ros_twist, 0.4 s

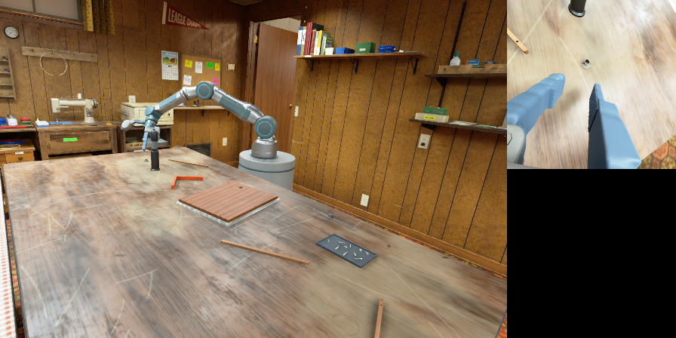R 582 -426 813, 42 50 -76, 85 -50 13, 44. Base. Camera 1208 1194 1213, -65 -71 -28, -75 66 7

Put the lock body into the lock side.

twist: {linear: {x: 0.018, y: 0.043, z: 0.000}, angular: {x: 0.26, y: -0.09, z: 0.02}}
gripper: {position: 0.041}
cmd_vel: {linear: {x: 0.000, y: 0.000}, angular: {z: 0.000}}
